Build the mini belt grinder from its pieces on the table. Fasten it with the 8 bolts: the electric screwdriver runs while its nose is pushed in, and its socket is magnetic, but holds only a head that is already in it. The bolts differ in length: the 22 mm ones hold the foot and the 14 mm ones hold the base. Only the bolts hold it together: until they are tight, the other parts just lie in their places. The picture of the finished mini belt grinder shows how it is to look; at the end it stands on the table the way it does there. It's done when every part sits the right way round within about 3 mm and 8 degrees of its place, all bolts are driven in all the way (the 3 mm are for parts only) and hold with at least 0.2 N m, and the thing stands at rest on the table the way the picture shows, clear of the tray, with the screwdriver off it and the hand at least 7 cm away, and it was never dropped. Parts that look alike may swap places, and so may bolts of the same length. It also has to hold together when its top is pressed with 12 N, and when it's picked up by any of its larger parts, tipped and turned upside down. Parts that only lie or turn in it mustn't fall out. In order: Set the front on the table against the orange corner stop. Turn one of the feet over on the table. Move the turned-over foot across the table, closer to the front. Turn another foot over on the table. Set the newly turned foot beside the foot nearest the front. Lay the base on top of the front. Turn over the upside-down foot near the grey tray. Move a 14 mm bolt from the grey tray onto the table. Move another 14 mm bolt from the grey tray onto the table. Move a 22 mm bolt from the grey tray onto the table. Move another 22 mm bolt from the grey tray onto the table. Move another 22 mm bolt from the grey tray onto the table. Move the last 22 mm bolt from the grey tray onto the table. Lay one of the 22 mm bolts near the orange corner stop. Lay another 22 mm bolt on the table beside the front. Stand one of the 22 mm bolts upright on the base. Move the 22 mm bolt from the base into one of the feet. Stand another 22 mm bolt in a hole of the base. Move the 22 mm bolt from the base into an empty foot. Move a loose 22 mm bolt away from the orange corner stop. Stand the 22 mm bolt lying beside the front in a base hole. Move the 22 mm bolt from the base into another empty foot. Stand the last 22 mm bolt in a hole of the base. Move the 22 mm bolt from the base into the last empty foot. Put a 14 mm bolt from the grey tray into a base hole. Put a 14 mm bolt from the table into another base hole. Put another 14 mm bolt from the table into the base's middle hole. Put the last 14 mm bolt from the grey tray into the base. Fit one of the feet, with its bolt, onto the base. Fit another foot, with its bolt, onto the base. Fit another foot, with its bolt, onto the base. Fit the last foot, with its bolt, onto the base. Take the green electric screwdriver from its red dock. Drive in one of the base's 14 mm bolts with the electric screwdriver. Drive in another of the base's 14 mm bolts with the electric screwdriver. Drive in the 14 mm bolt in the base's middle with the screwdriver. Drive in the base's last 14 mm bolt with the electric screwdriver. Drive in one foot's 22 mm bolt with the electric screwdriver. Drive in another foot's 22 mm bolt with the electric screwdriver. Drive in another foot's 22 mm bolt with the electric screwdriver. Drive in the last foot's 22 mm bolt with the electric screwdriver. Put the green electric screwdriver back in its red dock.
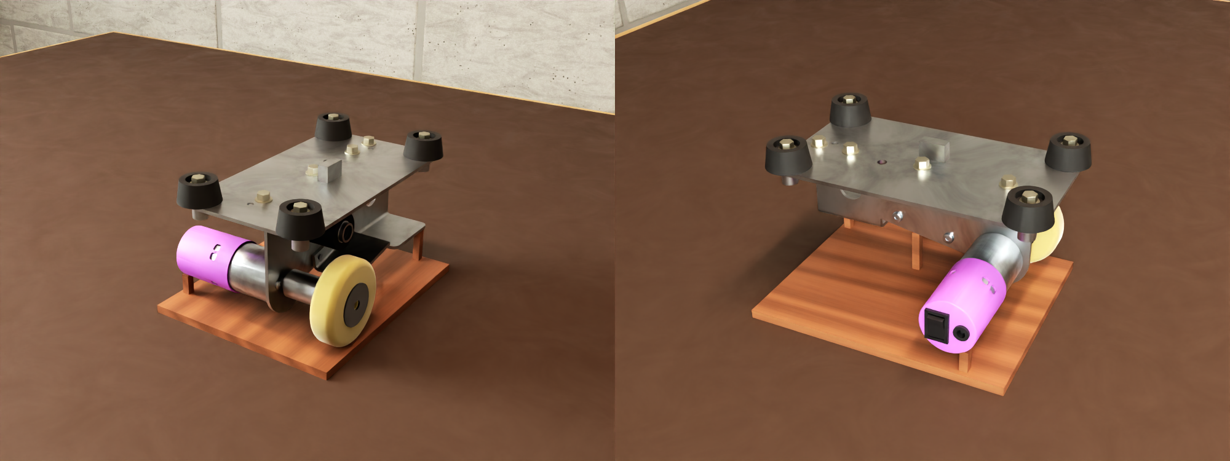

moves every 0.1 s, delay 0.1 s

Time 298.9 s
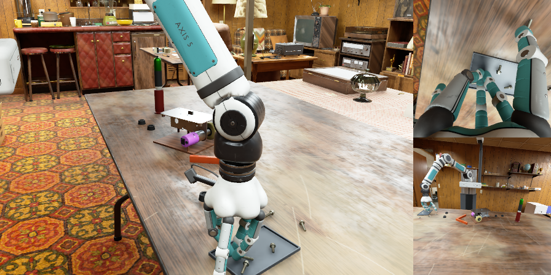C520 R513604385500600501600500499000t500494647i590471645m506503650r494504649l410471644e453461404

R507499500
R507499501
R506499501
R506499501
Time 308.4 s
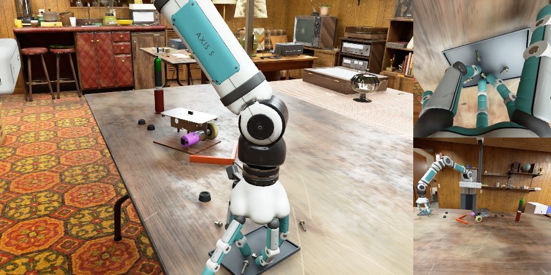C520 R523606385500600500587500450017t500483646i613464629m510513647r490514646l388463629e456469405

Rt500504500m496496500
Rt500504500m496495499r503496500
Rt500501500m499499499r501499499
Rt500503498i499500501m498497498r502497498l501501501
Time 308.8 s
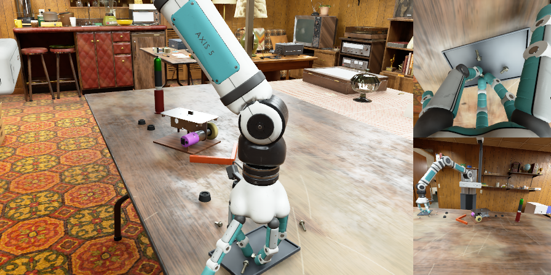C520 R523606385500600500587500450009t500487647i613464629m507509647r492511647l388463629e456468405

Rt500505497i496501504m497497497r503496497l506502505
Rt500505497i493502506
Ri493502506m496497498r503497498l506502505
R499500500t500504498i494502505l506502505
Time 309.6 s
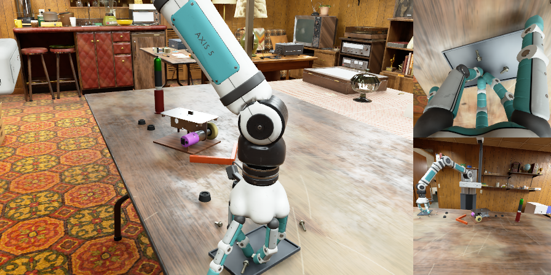C520 R523606385500600500587500450005t500489646i602467638m506507646r493508646l400467639e456469405

Rr503499499l505502503
hold
hold
Rl502501501
R499497500m497499499
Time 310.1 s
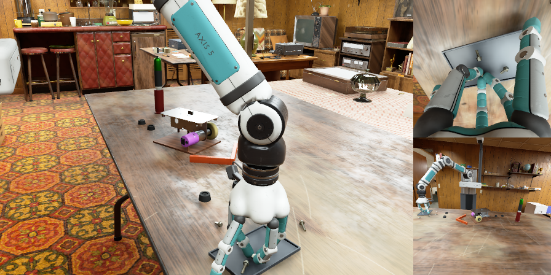C520 R523606385500600500587500450005t500489646i601467640m506507646r493508646l405469642e456469405

R499491500
R497487503500501500500t500504498
R491488512500503500500m496498498r504498498
R483491523500506500500
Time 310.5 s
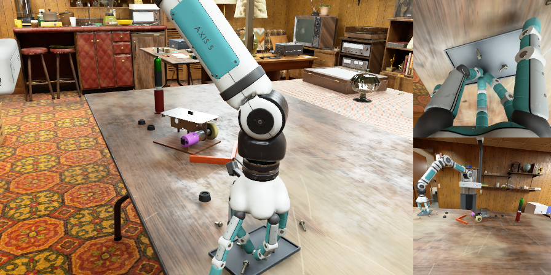C520 R522603385500600500586500450005t500490645i601468640m506508647r493509646l406470643e455466405

R476495533500509500500
R471498539500511500500
R469500540500511500500
R468500540501511500500
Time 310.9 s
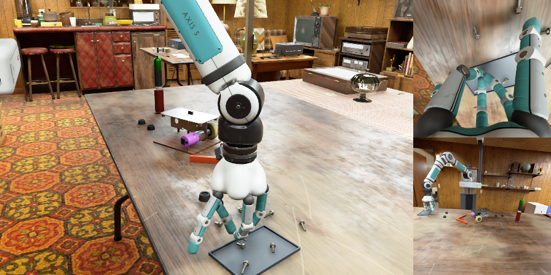C520 R513601398500600499580500439005t500490645i601468640m506508647r493509646l406470643e453457411

R467499540501511500500r505498498
R468499539500511500500
R473501535500510500500
R480505527501508500500
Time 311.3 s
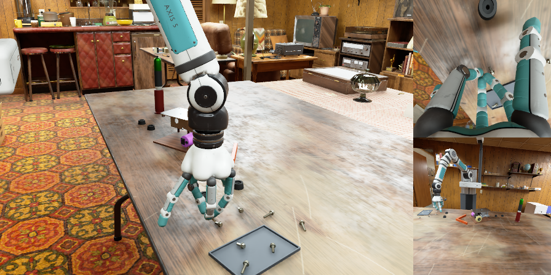C520 R499601415500600499568499427005t500490645i601468640m506508647r493509646l406470643e450449420

R489510515
R496513505500502500500
R499510500
R499505499
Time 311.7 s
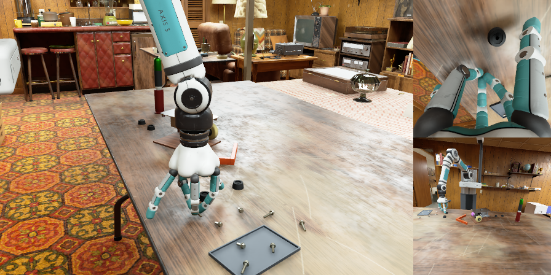C520 R494605422500600499562499422005t500490645i601468640m506508647r493509646l406470643e451450425

hold
Rt500502499m497499499r503499499
Rt500501500i501500500m499500500r501500500
Rt500499500m500501500r500501500
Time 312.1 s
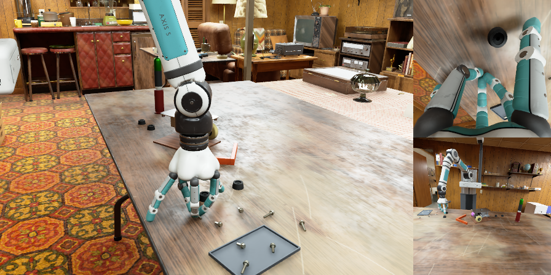C520 R494607422500600499562499422004t500490645i601468640m506507646r494508646l406470643e452451425

Rr499501500
Rt500499500m501501500
Rt500499500i499500501m501502500r499502500
Rt500495499m503505500r497505500
Rt500492500i505498496m505509500r495508500l492497495
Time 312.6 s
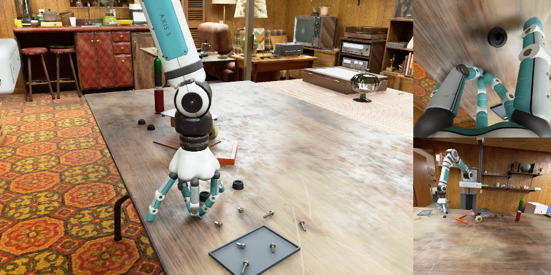C520 R494607422500600499562499422006t500488646i601468639m507508646r493509646l406470643e452451425

Rt500494501i507498494m505510501r495508501l488496492
Ri508497493m503506501r498504501l486495490
Rm501501501r500501501l489496492
Rt500501500i509497492m499499500r501499500l492497493
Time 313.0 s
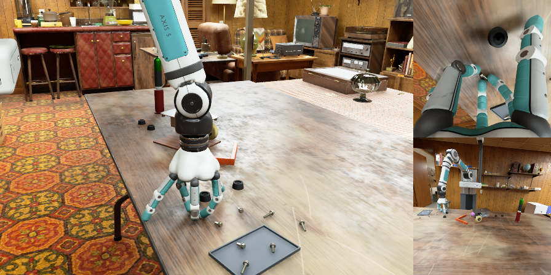C520 R494607422500600499562499422023t500481646i603467638m512517646r488516646l396466636e452451424

Rt500505498i506498495m497496498r502496498l499500499
Rt500499500i504499497m500499500r500499500l498499498
Rt500498501i504499497
Ri504499496m501501501l496499496
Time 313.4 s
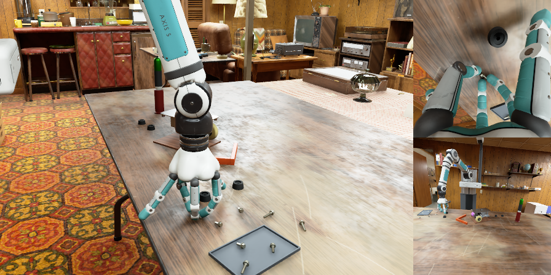C520 R494607422500600499562499422018t500484645i609465633m510514646r490514646l392465634e452451424

Rl497499497
Ri504499496
hold
hold
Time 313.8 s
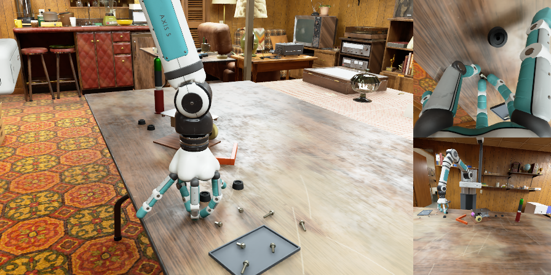C520 R494607422500600499562499422021t500481646i610465632m511515646r489515646l387463629e452451424

hold
hold
hold
hold
hold
Rt500499500
hold
hold
Rt500499501
hold
hold
hold
hold
hold
hold
Rt500499500
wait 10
R499498499
R500492499
R501487495500502500500t500502500i502499498m499499500r501499500
R503488485500509500500t500503499m499498499r502498499l501500501
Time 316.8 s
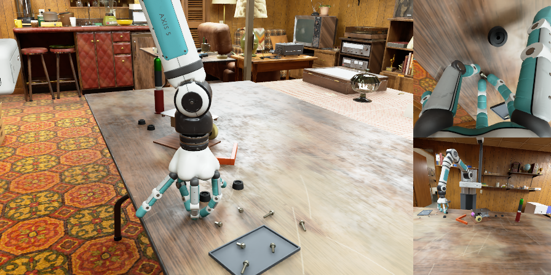C520 R494606422500600499562499422022t500480647i611464631m511515646r489515646l387463629e451450424

R505491473500518500500t500506497i499500501m497496498r503496498l505502505
R510492461500525500500i496501504m497496498r503496498l506502505
R513493455500529500500i494502505l506502505
R514495453500531500500i494502505l506502505
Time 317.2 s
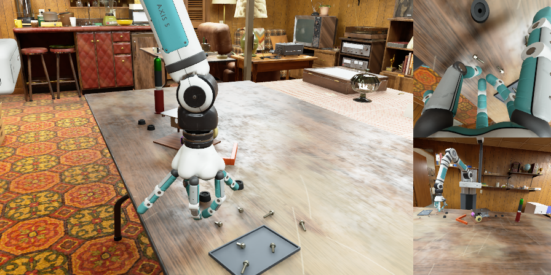C520 R497601411500600499542499409014t500486644i609465632m509512645r491512645l391464632e450449418

R514495453500531500500t500501500i495502504l506502505
R512494454500531500500i496501503l506502505
R512493456500530500500
R511494460500526500500t500496503i507497494m502503502r498503502l493498494
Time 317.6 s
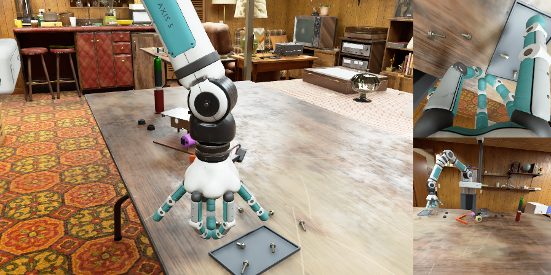C520 R503599391500600500497500400010t500487644i603467638m508511645r492510644l397467638e449452407

R509496467499521500500i507498494
R506496476499515499500i507498494
R502497485499510499500i506498495l494498495
R500498493
